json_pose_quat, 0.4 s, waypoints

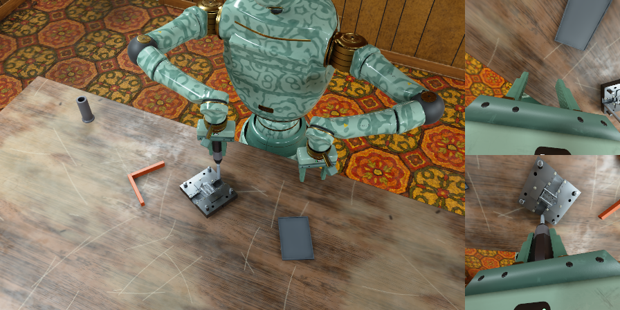R 479 -40 158, 0 0 -100, 34 -94 0, 29. L 427 260 122, 0 -1 -100, 51 -86 1, 56. Base. Camera 1304 406 1279, -57 -27 -77, -41 91 -2
{"right": {"position": [0.479, -0.040, 0.158], "rotation": [0.002, 0.985, 0.171, 0.001], "gripper": 0.029}, "left": {"position": [0.427, 0.260, 0.122], "rotation": [0.004, 0.965, 0.263, 0.000], "gripper": 0.056}, "base": [0.000, 0.000, 0.000]}

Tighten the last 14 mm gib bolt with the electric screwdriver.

{"right": {"position": [0.498, -0.047, 0.179], "rotation": [0.001, 0.985, 0.170, -0.001], "gripper": 0.019}}
